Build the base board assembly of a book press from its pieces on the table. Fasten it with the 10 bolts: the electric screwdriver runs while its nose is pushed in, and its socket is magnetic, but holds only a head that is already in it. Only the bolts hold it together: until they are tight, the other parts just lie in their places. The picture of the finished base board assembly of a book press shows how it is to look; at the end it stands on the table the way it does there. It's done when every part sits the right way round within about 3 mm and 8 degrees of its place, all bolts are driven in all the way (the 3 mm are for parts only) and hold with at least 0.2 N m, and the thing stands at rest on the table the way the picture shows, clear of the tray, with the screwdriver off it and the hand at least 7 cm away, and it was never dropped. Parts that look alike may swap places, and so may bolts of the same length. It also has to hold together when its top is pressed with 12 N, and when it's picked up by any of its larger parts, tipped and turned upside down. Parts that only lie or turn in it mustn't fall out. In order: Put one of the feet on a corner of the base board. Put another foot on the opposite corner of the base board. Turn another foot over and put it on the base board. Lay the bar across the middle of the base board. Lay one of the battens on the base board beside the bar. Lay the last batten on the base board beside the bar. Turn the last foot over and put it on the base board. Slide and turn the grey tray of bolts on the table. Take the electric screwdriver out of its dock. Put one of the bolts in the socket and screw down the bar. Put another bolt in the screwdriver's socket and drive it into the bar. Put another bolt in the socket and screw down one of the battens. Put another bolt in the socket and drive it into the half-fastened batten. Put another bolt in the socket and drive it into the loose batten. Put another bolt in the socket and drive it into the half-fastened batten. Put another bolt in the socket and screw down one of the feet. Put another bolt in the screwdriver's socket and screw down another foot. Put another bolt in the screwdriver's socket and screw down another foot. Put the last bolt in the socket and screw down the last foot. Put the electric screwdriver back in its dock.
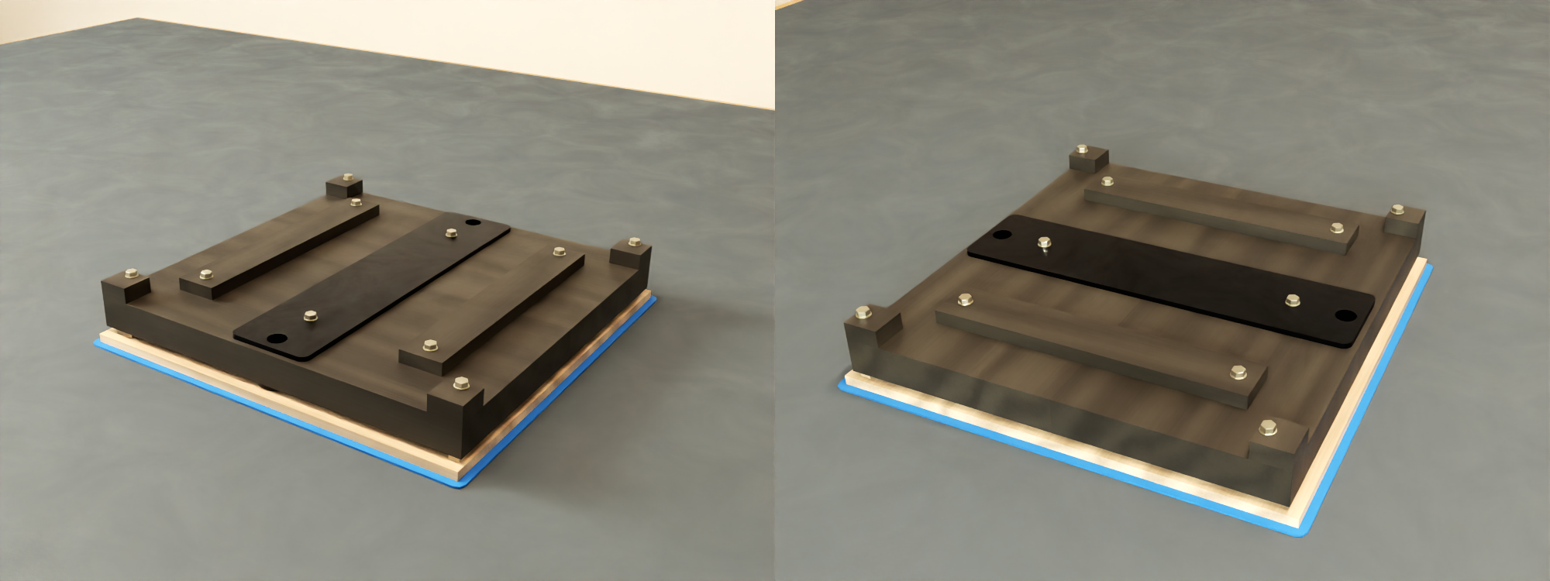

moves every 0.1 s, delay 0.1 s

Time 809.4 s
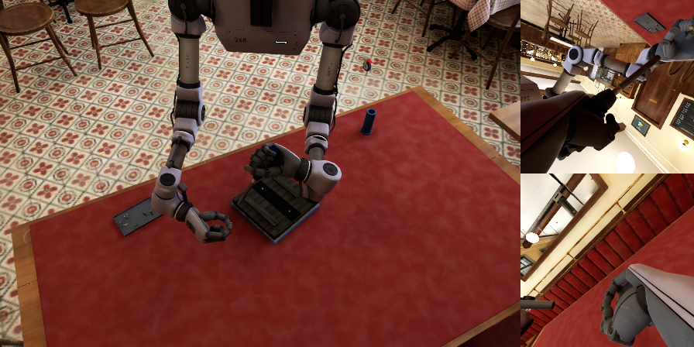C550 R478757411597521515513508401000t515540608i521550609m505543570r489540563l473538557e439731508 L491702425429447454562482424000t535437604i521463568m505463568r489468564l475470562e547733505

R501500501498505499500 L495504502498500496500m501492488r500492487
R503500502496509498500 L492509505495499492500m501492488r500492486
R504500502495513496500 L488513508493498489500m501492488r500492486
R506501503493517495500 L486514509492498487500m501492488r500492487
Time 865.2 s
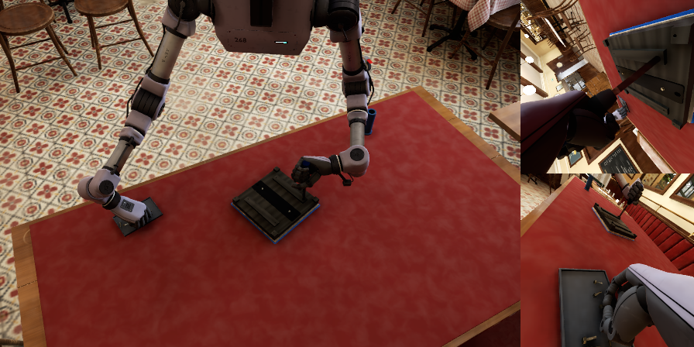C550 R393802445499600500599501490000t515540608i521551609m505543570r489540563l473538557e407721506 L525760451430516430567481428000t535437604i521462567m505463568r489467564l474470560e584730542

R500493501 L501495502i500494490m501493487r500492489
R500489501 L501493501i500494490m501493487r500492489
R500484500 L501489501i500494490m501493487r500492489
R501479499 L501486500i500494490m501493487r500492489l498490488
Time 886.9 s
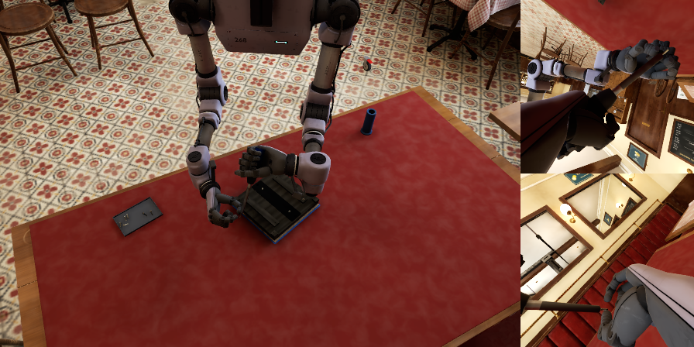C550 R483751416590501457457486411005t515532608i522561610m505543574r489540566l473538559e455736538 L483712430418460460556454431000t535437603i521462567m505463568r489467563l474469560e545734509

R479505505503501505500 L507504504503499499500i500494491m501493487r500492490l498490489
R471507507506501509500 L507507510504498498500i500494490m501493487r500492490l498490489
R461510509509502513500 L507511517506497497500i500494490m501493487r500492490l498490489
R454511511510502516500 L507514523508496497500i500494491m501493487r500492490l498490489
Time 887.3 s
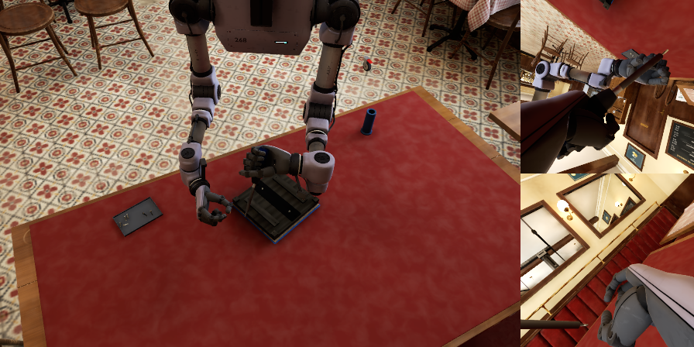C550 R473754419589509456457487411005t515532608i522561610m505543574r489540566l473538559e448736541 L486714432418463457556456430000t535437603i521462567m505463568r489467563l474469560e548735512

R452512512511502518500 L508516526509496496500i500494491m501493487r500492490l498490489
R451512512511503519500 L509518528510496496500i500494491m501493487r500492490l498490489
R451512511512503519500 L511519530510495496500i500494490m501493487r500492490l498490489
R451513511512503519500 L511519531511495496500i500494490m501493487r500492490l498490489
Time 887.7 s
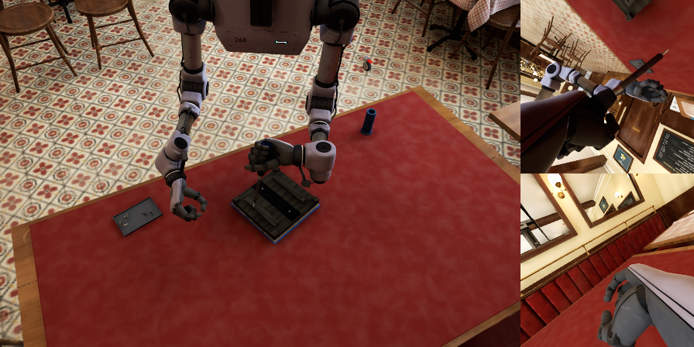C550 R452760424582538457458490410005t515532608i522561610m505543574r489540566l473538559e437736547 L489721442419473448558462428000t535437603i521462567m505463568r489467563l474469560e551736526

R452514511511503519500 L510519530511496495500i500494491m501493487r500492490l498490489
R453513510511502519500 L510519529510496495500i500494491m501493487r500492490l498490489
R452513510512502519500 L511519529510495496500i500494491m501493487r500492490l498490489
R452514511512503519500 L510519529511495496500i500494490m501493487r500492490l498490489
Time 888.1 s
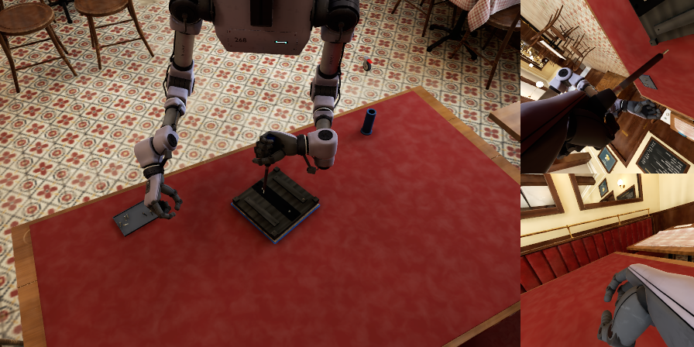C550 R431766429566566464457493410005t515532608i522561610m505543574r489540566l473538559e424733549 L494730455422488439561469427000t535437603i521462567m505463568r489467563l474469560e556735544

R452515511512503519500 L510518529511496496500i500494490m501493487r500492490l498490489
R453515511512502519500 L510517528510496496500i500494491m501493487r500492490l498490489
R451515510512502520500 L509517526509496496500i500494491m501493487r500492490l498490489
R451515511512503520500 L507516522508496496500i500494491m501493487r500492490l498490489
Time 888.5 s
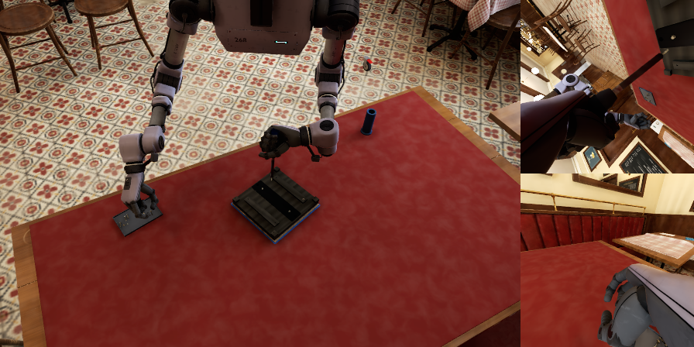C550 R409773434543587475455497411005t515532608i522561610m505543574r489540566l473538559e414730549 L499739468426502433565477427000t535437603i521462567m505463568r489467563l474470560e561730559

R451516510512503520500 L506515517507497497500i500494490m501493487r500492490l498490489
R453516510511502519500 L504513510504498498500i500494490m501493487r500492490l498490489
R454517509511502518500 L502514506503499499500i500494490m501493487r500492490l498490489
R464521507509502515500 L500515503i500494491m501493487r500492490l498490489
